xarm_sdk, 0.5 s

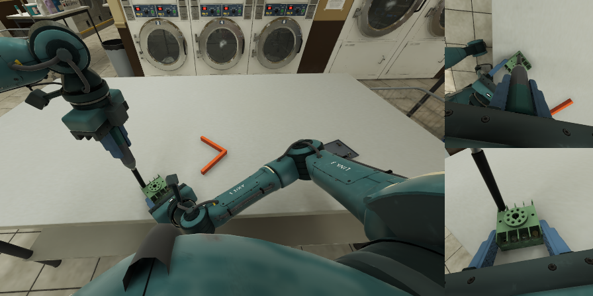R 408 78 20, 77 45 -45, 50 -87 0, 65. L 442 120 201, 0 0 -100, 92 -38 -1, 28. Base. Head -17 46. Camera 106 -24 485, 66 -21 -72, -30 -95 0
right.set_servo_cartesian([408.5, 78.5, 20.3, 179.6, -63.0, 30.4])
right.set_gripper_position(501)
left.set_servo_cartesian([442.1, 120.4, 200.9, -179.7, -0.1, 67.4])
left.set_gripper_position(220)
base.move(0.0, 0.0, 0.0)
head.move(-17.5, 45.9)

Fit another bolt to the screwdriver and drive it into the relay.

right.set_servo_cartesian([407.6, 77.9, 16.3, 180.0, -62.5, 30.0])
right.set_gripper_position(425)
left.set_servo_cartesian([442.0, 120.4, 192.0, -179.8, 0.3, 67.4])
left.set_gripper_position(0)
base.move(0.1, 0.1, 0.0)
